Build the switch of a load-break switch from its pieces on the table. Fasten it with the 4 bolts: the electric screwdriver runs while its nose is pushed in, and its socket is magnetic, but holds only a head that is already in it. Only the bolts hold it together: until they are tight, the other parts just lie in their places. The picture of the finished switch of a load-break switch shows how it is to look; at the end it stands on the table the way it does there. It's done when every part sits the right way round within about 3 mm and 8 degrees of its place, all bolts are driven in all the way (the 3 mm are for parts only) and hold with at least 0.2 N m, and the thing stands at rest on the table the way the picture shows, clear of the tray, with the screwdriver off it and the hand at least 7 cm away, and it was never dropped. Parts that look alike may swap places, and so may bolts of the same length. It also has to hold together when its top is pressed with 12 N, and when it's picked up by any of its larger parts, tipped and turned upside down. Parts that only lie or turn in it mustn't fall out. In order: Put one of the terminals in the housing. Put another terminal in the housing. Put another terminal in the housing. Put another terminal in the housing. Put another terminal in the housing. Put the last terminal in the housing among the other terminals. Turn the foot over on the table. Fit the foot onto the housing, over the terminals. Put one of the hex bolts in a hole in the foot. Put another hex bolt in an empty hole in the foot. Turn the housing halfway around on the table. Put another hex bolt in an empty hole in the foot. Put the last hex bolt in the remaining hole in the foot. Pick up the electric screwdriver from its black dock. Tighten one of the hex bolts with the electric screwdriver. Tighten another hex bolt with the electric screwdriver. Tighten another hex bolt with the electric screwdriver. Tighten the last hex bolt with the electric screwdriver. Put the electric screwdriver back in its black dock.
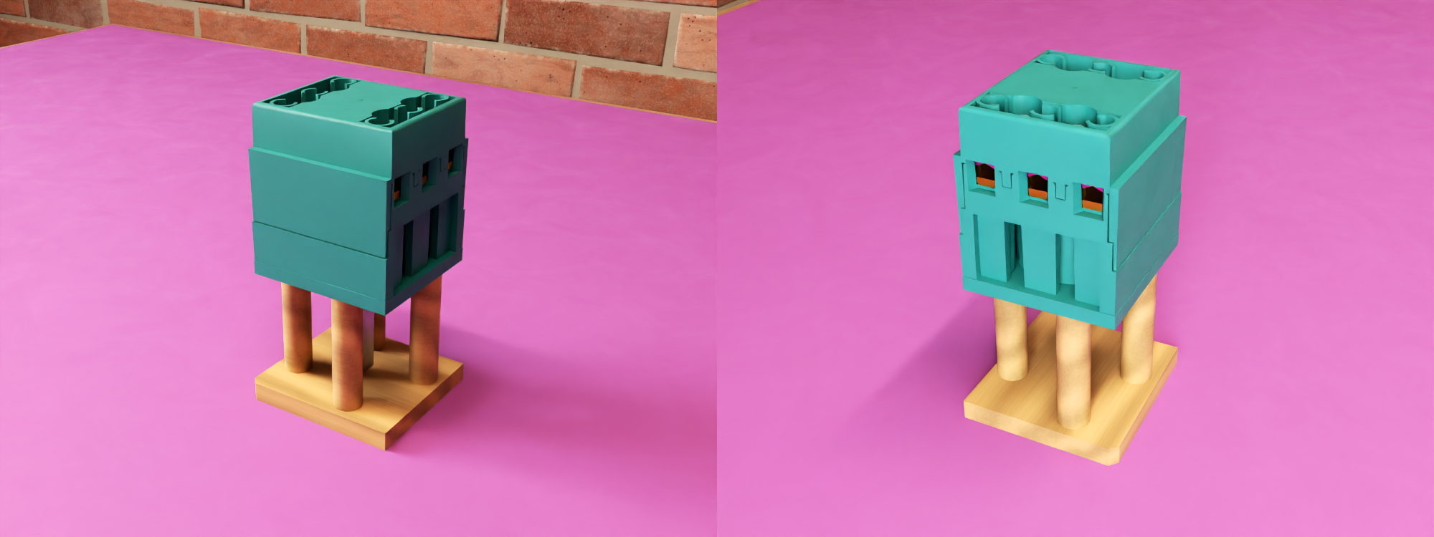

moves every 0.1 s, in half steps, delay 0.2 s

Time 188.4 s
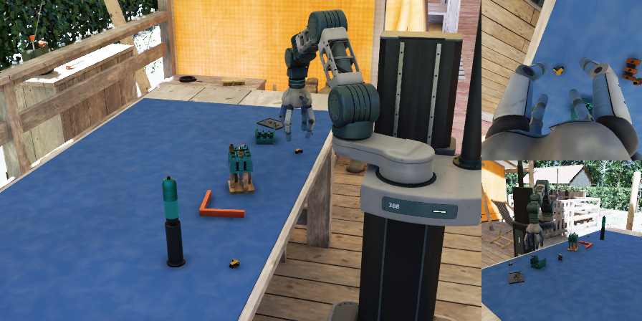C524 R545684737500600500416500554091t500441665i576500664m500551665r424500664e561582677

Rr486500490
Ri506500495r489500491
Ri506500495
Ri506500495
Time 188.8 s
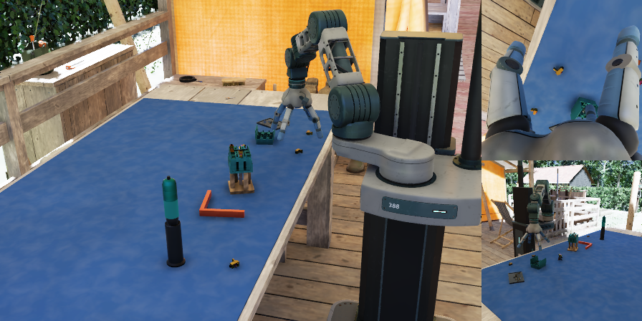C524 R545684737500600500416500554160t500407658i617500644m500593658r383500644e561582677

hold
Ri503500497
R501510498t500512500m500488500
R499528497
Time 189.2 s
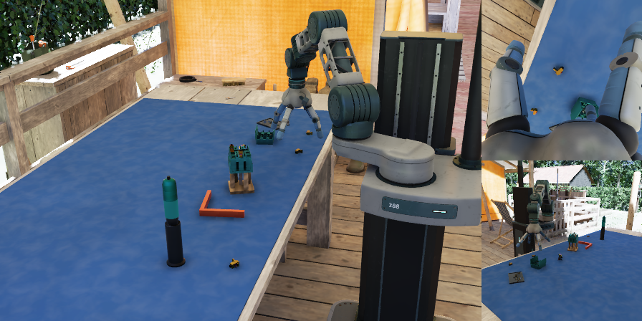C524 R545684737500600500416500554160t500407658i623500639m500593658r376500638e561582677

R498544499t500510499m500489499
R497552498t500509499m500490499
R498550499t500510499m500489499
R500540500t500511500m500488500
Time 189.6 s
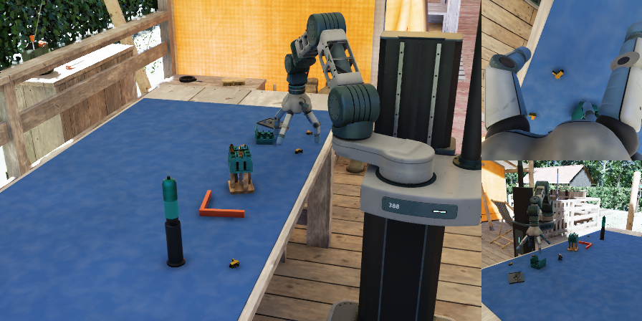C524 R545690737500600500416500554142t500419658i624500638m500581658r376500638e561584679

R502526504t500512500m500488500
R502512501t500512500m500487500
Rt500512500m500488500
Rt500512500m500488500
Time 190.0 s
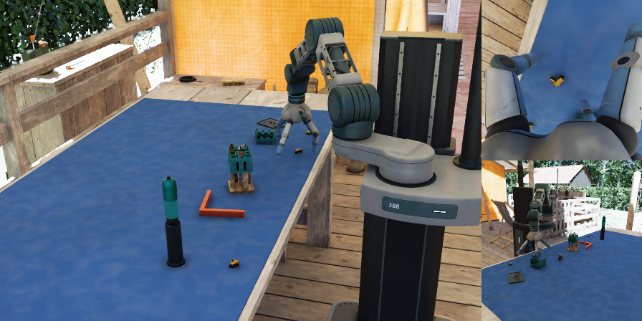C524 R545698737500600500416500554114t500434658i624500638m500567657r376500638e560588682

Rt500512500m500488500
Rt500512500m500488500
Rt500512500m500488500
Rt500512500m500488500
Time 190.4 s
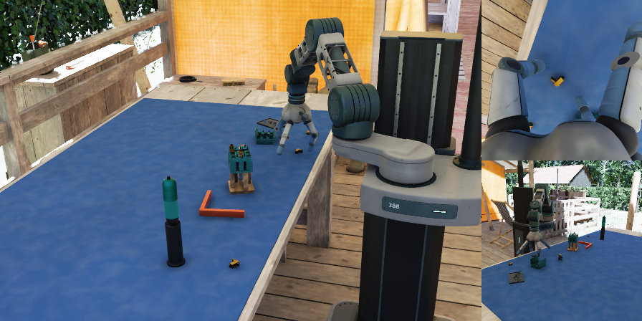C524 R545698737500600500416500554085t500449658i624500638m500553658r376500638e560588682

Rt500512500m500488500
Rt500512500m500488500
Rt500512500m500488500
Rt500513500m500488500
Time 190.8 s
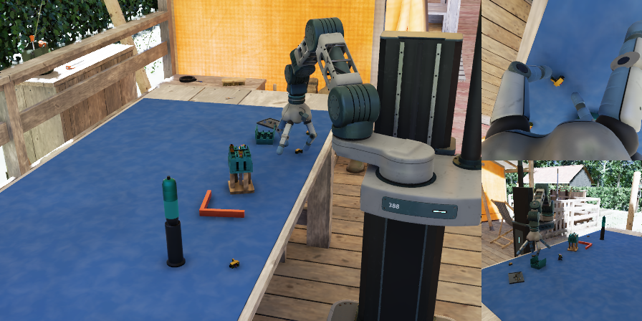C524 R545698737500600500416500554055t500464658i624500638m500539658r376500638e560588682

Rt500511500m500488500
Rt500506500m500490500
Rt500503500m500494500
Rt500503499m500497499
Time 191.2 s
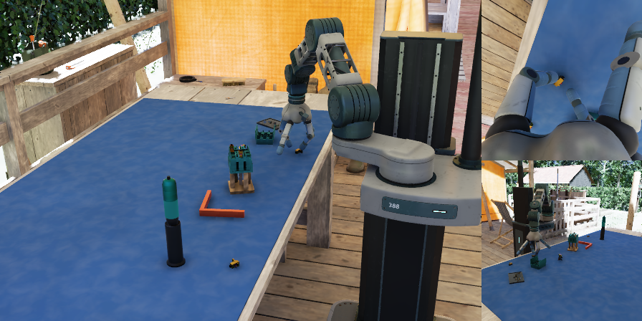C524 R545698737500600500416500554027t500479658i624500638m500525658r376500638e560588682

Rt500501500m500498500
R500504500
R501512498
R503518499
R503518499
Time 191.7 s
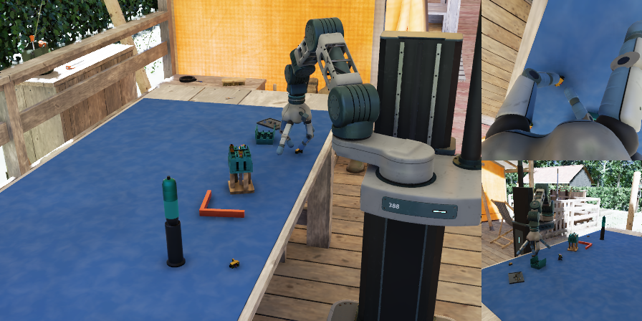C524 R545698737500600500416500554020t500481658i624500638m500520658r376500638e560589682

R502512501
R500504500
hold
hold
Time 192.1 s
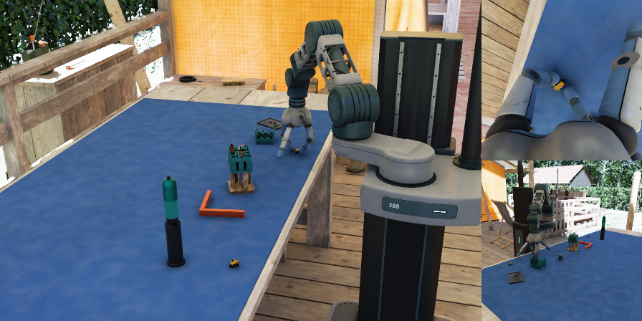C524 R545701737500600500416500554020t500481658i624500638m500520658r376500638e560590683

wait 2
R499502497
hold
R501502498
R503502499
R503504499
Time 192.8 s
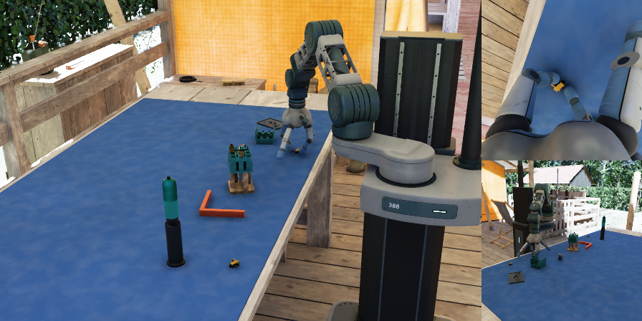C524 R545702737500600500416500554020t500481658i624500638m500520658r376500638e560590683

hold
R500502500
R500500500
hold
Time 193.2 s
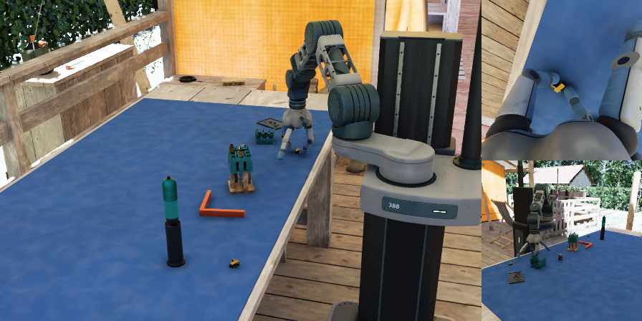C524 R546702737500600500416500554019t500481658i624500638m500519658r376500638e560591683

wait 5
Rt500505500m500495500
R498502499
R498504499t500506500m500494500
Rt500506500m500494500
Rt500506500m500494500
Rt500502499m500498499
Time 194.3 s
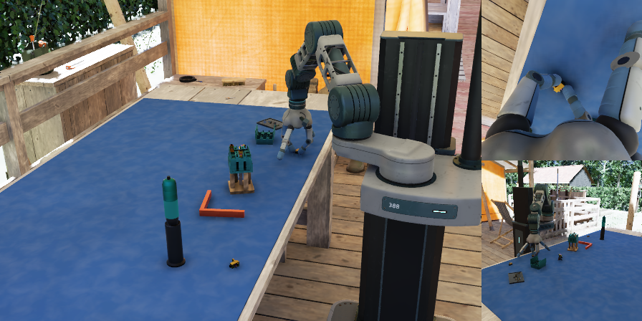C524 R545702737500600500416500554009t500486658i624500638m500515658r376500638e560591683

Rt500503497i499500500m500494496r501500501
Rt500506496i497500503m500489494r506500505
Rt500508496i493500506m500487493r507500506
R501504498t500508496r507500505
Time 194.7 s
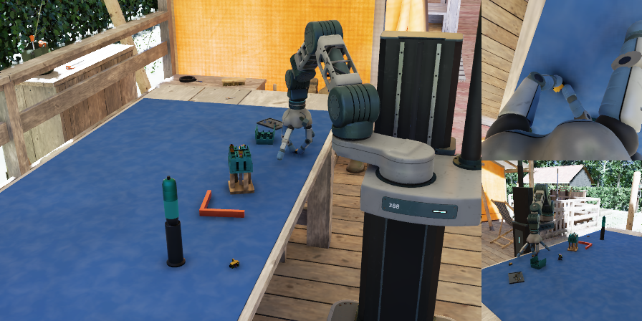C524 R545702737500600500416500554006t500488657i623500639m500513658r377500639e560591683

Rt500507496i493500505m500489494r507500505
R501498498i493500505r507500505
R501488498t500506497i493500505m500490495r507500505
R501470498i493500505r507500505
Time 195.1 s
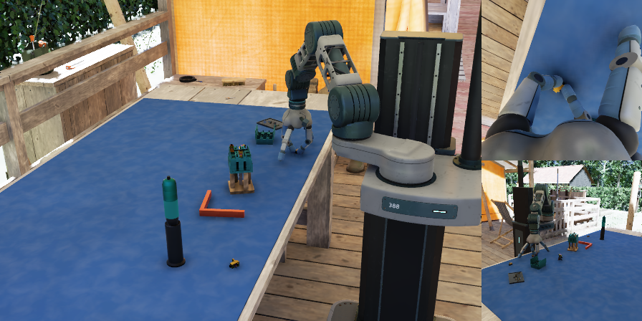C524 R545702737500600500416500554004t500489657i616500645m500512657r385500645e560591683

R501452498i493500505r507500504
R501430498t500506497i493500504m500491495r507500504
R501410496i493500504r508500504
R501394496r507500504
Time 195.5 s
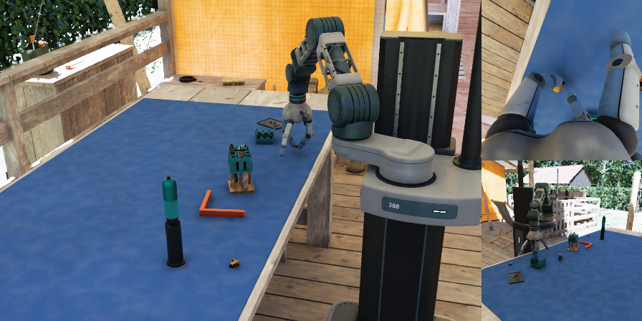C524 R546695737500600500416500554004t500489657i608500651m500512657r394500651e560588681

R501390498i494500503r506500503
R494390491498502499500
R481394478498506499500i496500502
R468408454500514500500i497500501
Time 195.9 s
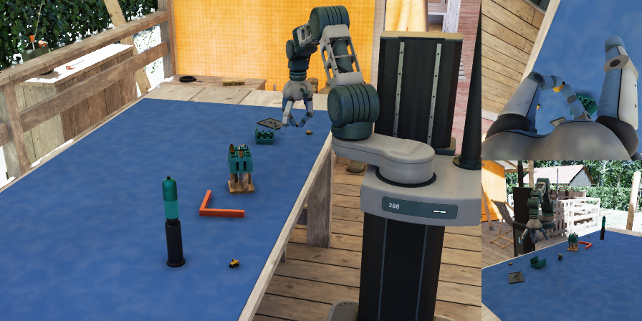C524 R546674736500600500416500554004t500489657i601500654m500512657r401500655e562579673

R460430434500520500500
R448458419498522499500
R439482411498524499500
R437494407498526499500
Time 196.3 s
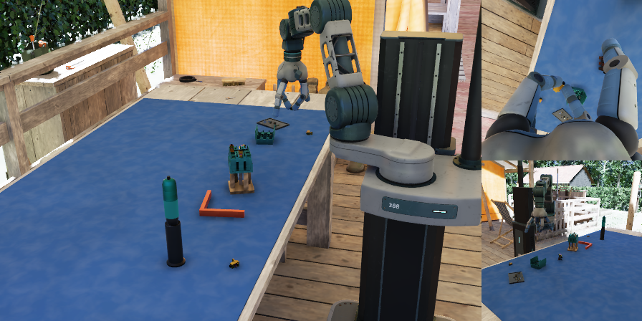C524 R539656725500600501422499563004t500489657i597500656m500512657r402500655e561571661

R436496406498528499500
R439496408497528501500m500491496
R439498411499526502500
R439500411500526500500
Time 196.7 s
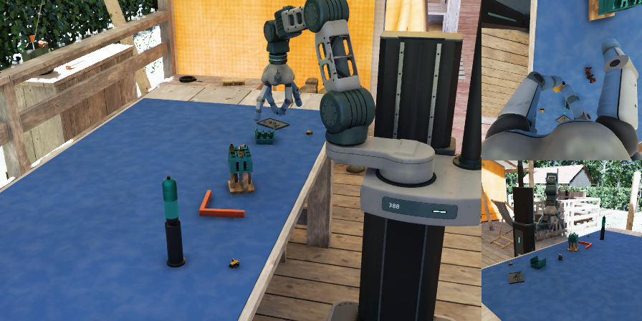C524 R526655706500600500436500577004t500489657i597500656m500512657r402500655e556567646

R436502409500526500500
R436502409498526499500m500491495
R441498409497526501500
R443498409499528502500t500505497
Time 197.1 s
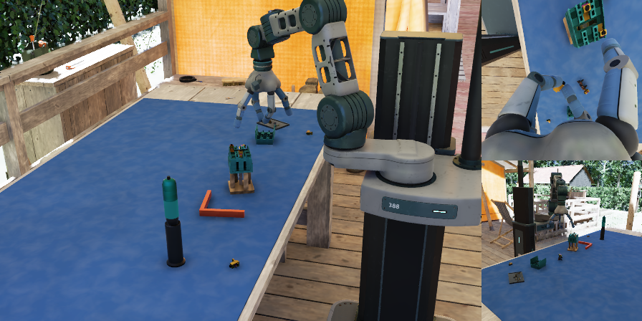C524 R513655687500600501451500587004t500489657i597500656m500512657r402500655e552565633

R446500408500528500500
R444500407500526500500t500505498
R443498406499526502500
R443498406499526502500
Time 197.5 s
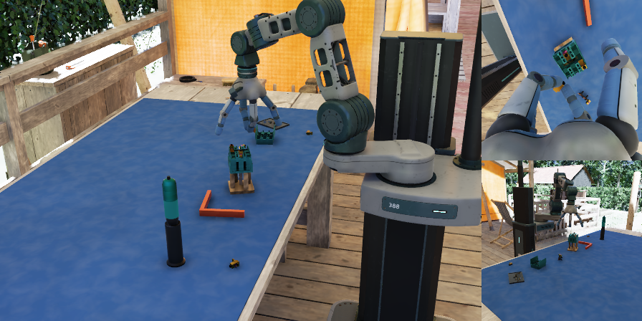C524 R501655668500600500470500595004t500489657i597500656m500512657r402500655e549564622

R440500406500526500500t500506497
R439502408500528500500
R441502409500528500500
R442508410499526502500
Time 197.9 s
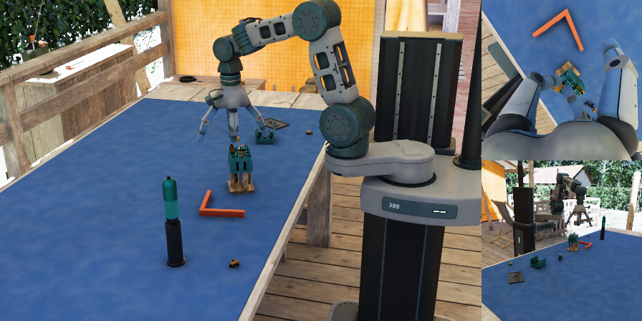C524 R489655649500600500489500599004t500489657i597500656m500512657r402500655e546565612

R442518410499524502500
R450544423499522502500
R464574442500516500500
R481596468500510500500
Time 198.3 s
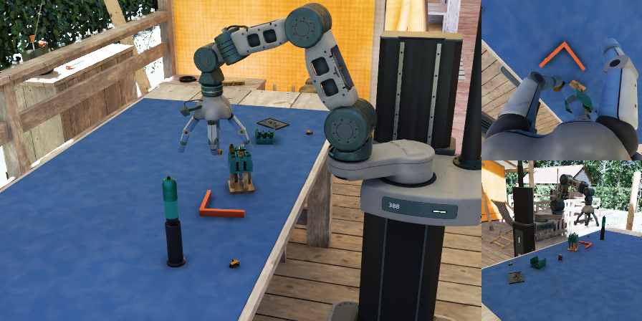C524 R477658630500600500507500600004t500489657i597500656m500512657r402500655e540567605

R492606487
R501602498
R505594503
R505574503
